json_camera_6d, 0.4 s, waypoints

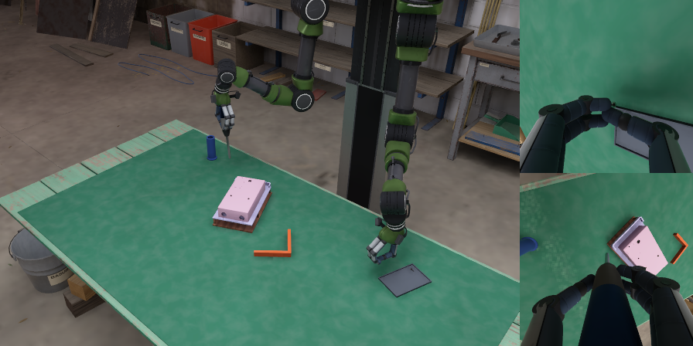R -143 -196 2066, 11 95 29, 55 19 -81, 26, tips 0 -21 144, 12 23 146, -12 21 146. L 390 299 1680, -39 86 33, 84 19 51, 0, tips 0 3 128, 12 -3 130, -12 -3 130. Base. Camera 1231, -1 -84 -55
{"right": {"position": [-0.143, -0.196, 2.066], "rotation": [0.829, -0.245, 0.503, 0.550, 0.186, -0.815], "gripper": 0.026, "thumb": [0.000, -0.021, 0.144], "index": [0.012, 0.023, 0.146], "middle": [-0.012, 0.021, 0.146]}, "left": {"position": [0.390, 0.299, 1.680], "rotation": [-0.372, -0.476, 0.797, 0.843, 0.186, 0.505], "gripper": 0.000, "thumb": [0.000, 0.003, 0.128], "index": [0.012, -0.003, 0.130], "middle": [-0.012, -0.003, 0.130]}, "base": [0.000, 0.000, 0.000]}

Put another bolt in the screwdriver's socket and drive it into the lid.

{"right": {"position": [-0.061, -0.089, 1.938], "rotation": [0.780, -0.153, 0.606, 0.591, -0.138, -0.795], "gripper": 0.012, "thumb": [0.000, -0.003, 0.138], "index": [0.012, 0.006, 0.140], "middle": [-0.012, 0.006, 0.141]}, "left": {"position": [0.326, 0.265, 1.703], "rotation": [-0.622, -0.546, 0.561, 0.620, 0.094, 0.779], "gripper": 0.000, "thumb": [0.000, -0.001, 0.126], "index": [0.012, 0.000, 0.128], "middle": [-0.012, 0.000, 0.128]}, "base": [0.000, 0.000, 0.000]}
